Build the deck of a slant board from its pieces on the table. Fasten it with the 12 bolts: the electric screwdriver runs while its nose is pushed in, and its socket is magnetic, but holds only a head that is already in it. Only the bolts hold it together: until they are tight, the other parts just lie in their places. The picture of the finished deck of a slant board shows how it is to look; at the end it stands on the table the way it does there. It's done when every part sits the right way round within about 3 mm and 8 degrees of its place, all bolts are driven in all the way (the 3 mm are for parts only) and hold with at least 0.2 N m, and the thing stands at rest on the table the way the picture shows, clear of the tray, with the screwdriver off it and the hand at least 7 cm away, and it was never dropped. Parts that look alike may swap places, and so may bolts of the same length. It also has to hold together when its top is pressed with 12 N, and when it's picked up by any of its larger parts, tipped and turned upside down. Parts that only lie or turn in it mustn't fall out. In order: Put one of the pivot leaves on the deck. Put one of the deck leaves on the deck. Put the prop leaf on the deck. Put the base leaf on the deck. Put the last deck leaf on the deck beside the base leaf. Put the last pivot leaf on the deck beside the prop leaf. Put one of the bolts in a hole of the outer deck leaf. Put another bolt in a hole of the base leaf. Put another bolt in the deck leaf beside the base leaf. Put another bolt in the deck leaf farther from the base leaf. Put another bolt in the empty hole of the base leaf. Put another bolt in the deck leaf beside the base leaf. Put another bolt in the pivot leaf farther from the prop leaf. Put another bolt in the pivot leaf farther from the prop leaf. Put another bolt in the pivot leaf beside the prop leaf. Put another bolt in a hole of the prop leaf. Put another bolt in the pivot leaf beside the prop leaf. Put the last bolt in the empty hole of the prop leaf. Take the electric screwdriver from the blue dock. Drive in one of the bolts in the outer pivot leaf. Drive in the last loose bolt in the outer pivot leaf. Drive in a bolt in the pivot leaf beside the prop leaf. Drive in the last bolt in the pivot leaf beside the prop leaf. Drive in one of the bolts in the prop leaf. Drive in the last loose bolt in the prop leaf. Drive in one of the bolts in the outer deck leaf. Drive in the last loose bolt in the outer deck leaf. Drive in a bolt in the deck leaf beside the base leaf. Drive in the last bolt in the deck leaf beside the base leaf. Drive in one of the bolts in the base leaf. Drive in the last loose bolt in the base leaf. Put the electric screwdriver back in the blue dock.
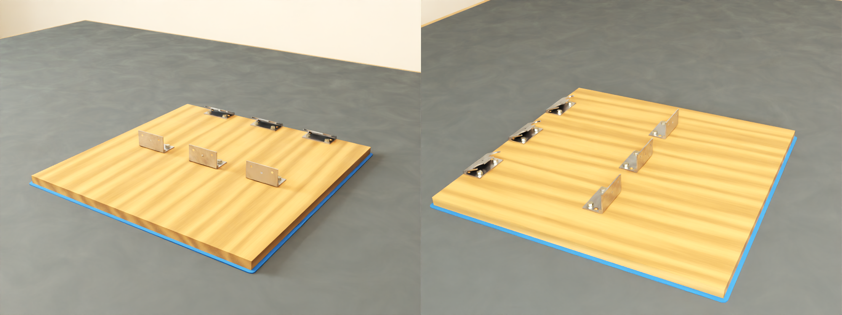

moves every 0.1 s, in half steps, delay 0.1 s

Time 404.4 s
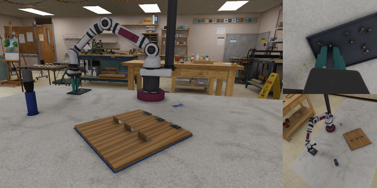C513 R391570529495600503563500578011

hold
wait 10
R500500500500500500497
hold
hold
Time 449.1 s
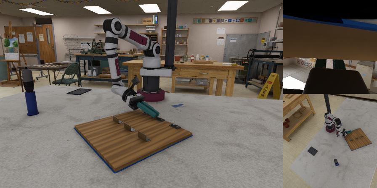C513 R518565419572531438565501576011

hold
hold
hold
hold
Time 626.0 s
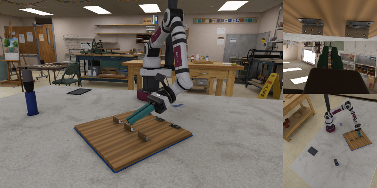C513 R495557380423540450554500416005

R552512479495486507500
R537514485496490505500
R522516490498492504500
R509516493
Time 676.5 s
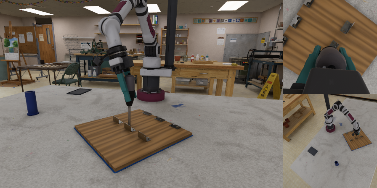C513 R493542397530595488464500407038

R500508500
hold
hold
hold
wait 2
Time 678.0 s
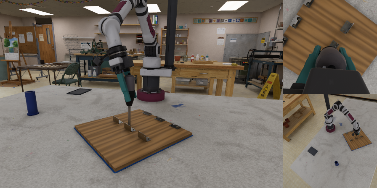C513 R493542397530595488463500407038

hold
hold
hold
hold
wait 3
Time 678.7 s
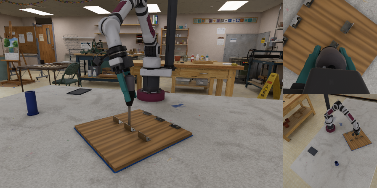C513 R493542397530595488463500407038

hold
hold
hold
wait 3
R500504500
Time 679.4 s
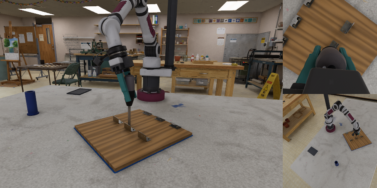C513 R493542397530595488463500407038

R499498502
R500490500
R502482496
R507476488
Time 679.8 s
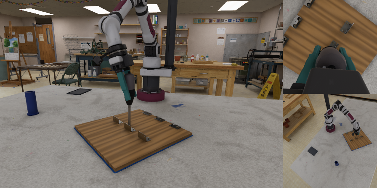C513 R493540397530595488463500407038

R514474482
R516484478
R516496478499500497500
R511504485
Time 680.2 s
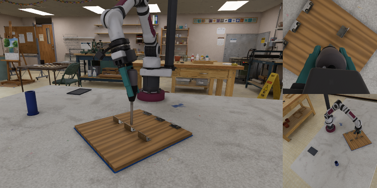C513 R496537393530595488464500407038

R505506493
R501508498
R499506502
R499502502
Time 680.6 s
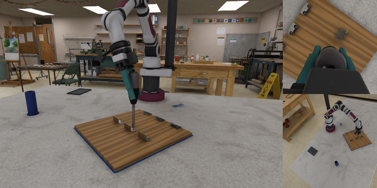C513 R497539392531594488463500407038

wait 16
R500500500
R500502500
R500502500
hold
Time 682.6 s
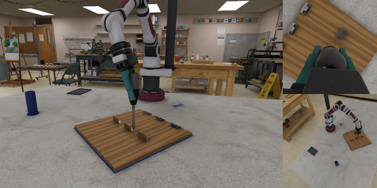C513 R497539392531594488463500407038

hold
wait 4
R500502500
R500506500
R500506500
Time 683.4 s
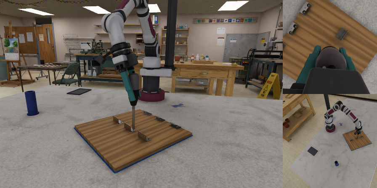C513 R497540392531594488463500407038

R498504499
R498506499
R500506500
hold
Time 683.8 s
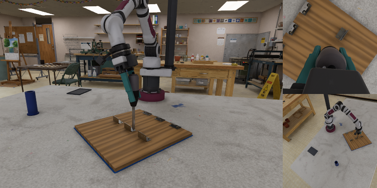C513 R497540392531594488463500407038

R500506500
hold
hold
R498506499
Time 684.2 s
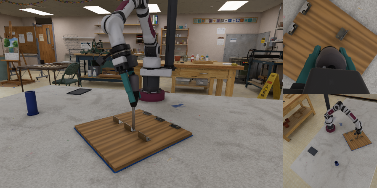C513 R497541392531594488463500407038

hold
R500506500
R500508500
hold
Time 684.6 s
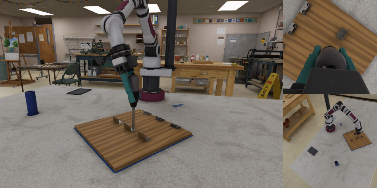C513 R497541392531594488463500407038

hold
hold
hold
R500508500
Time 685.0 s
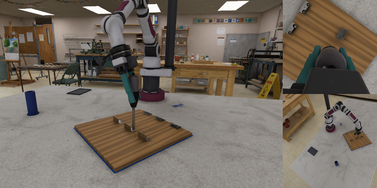C513 R497541392531594488463500407038

hold
hold
hold
hold
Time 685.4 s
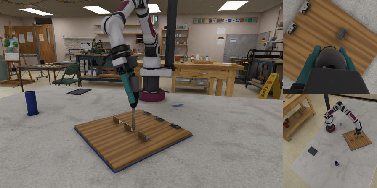C513 R497541392531594488463500407038

hold
hold
hold
R498508499
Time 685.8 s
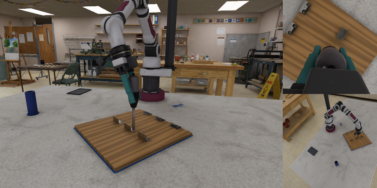C513 R497541392531594488463500407038

hold
R500506500
hold
hold
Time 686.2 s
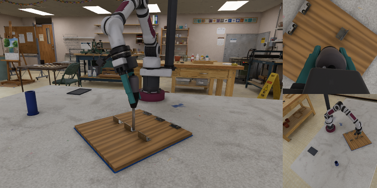C513 R497542392531594488464500407038

hold
hold
hold
hold
hold
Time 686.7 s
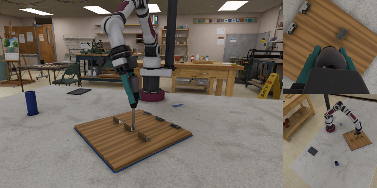C513 R497542392531594488463500407038

hold
hold
hold
hold
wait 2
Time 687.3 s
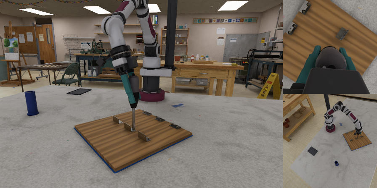C513 R497542392531594488463500407038

hold
hold
hold
hold
hold
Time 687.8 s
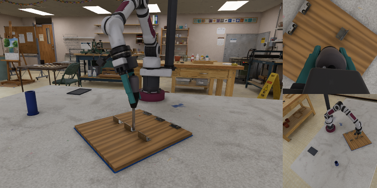C513 R497542392531594488463500407038

hold
hold
hold
hold
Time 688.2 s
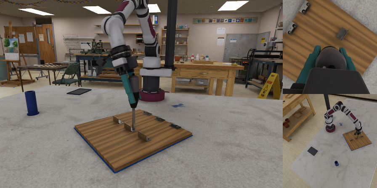C513 R497542392531594488463500407038

R498502499
R498496499
R500490500
R502482496
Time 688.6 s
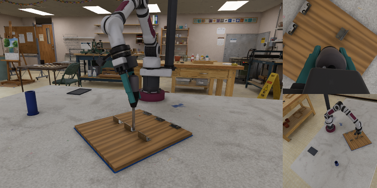C513 R497541392531594488464500407038

R507472490
R514474482
R522480473
R530488465500500500500
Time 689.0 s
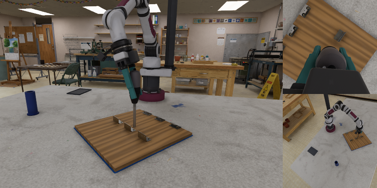C513 R499536389530594488463500407038

R531494463
R525502472
R517506481499500502500
R507508490
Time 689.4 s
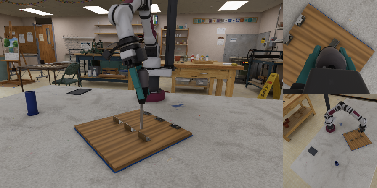C513 R505536382530595488464500407038

R502508496
R500506500
R499504502
hold
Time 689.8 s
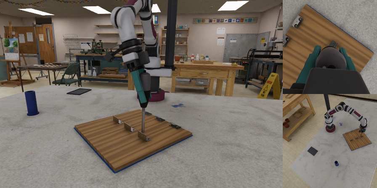C513 R506538381529595488464500407038

hold
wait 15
R501502498
R503504499
R503504499
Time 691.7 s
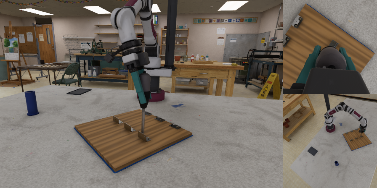C513 R506539381529595488464500407038

R500504500
hold
hold
hold
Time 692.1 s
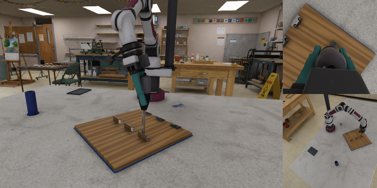C513 R506539381530595488464500407038

hold
hold
hold
R500500500
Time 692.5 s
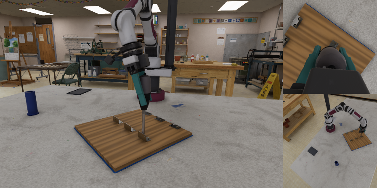C513 R506539381529595488464500407038

R500508500
R500514500
R500516500
R500516500
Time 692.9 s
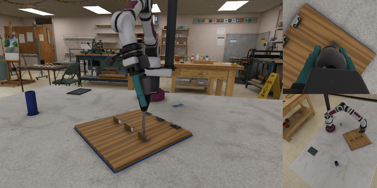C513 R506541381530595488464500407038

hold
R500510500
hold
R500510500
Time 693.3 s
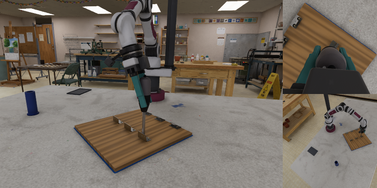C513 R506541381530595488464500407038

hold
hold
R500510500
hold
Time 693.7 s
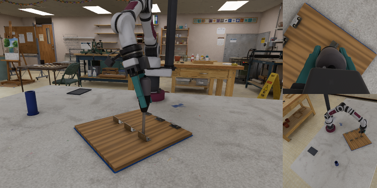C513 R506541381530595488464500407038

hold
R500510500
hold
hold
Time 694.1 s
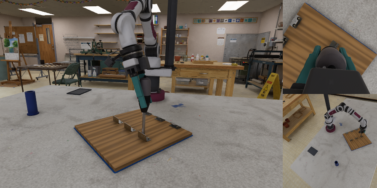C513 R506541381530595488464500407038

R500510500
hold
hold
R500510500
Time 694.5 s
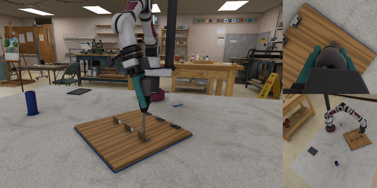C513 R506542381530595488464500407038

hold
hold
hold
R500510500
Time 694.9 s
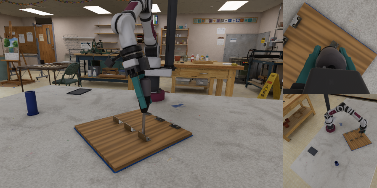C513 R506542381530595488464500407038

hold
hold
hold
hold
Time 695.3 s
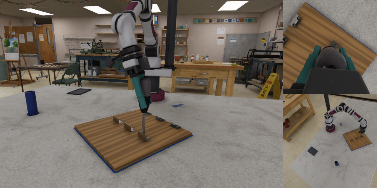C513 R506542381530595488464500407038

hold
hold
hold
hold
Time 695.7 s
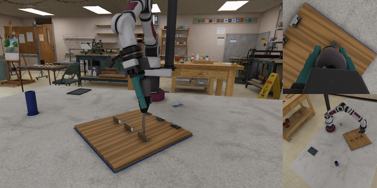C513 R506542381530595488464500407038

hold
hold
hold
hold
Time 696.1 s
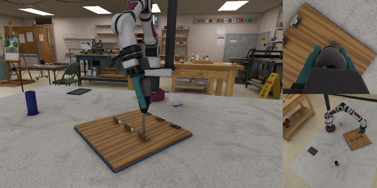C513 R506542381530595488464500407038

hold
hold
hold
hold
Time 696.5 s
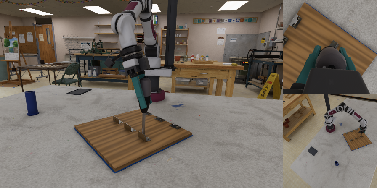C513 R506542381530595488464500407038

hold
hold
hold
hold
hold
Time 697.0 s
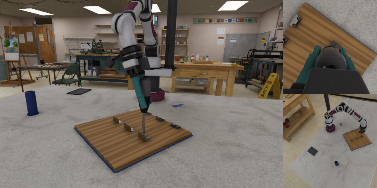C513 R506542381530595488464500407038

hold
hold
hold
hold
hold
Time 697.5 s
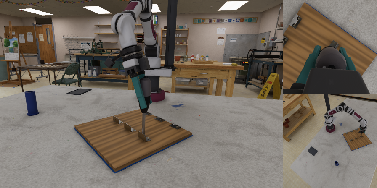C513 R506542381530595488464500407038

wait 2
R500508500
R500502500
R500492500
R501484498
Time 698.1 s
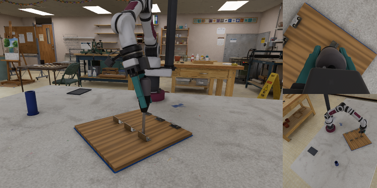C513 R506541381530595488464500407038

R505480493
R511474483499500497500
R516480478
R515492480
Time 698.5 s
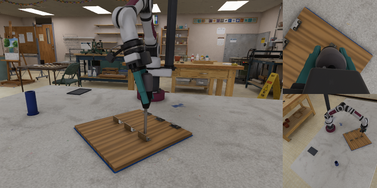C513 R508537378530595488464500407038

R511502485
R506506492
R502506496
R500506500
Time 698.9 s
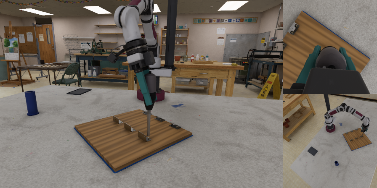C513 R510538376531594488464500407038

hold
R500500500
hold
hold
hold
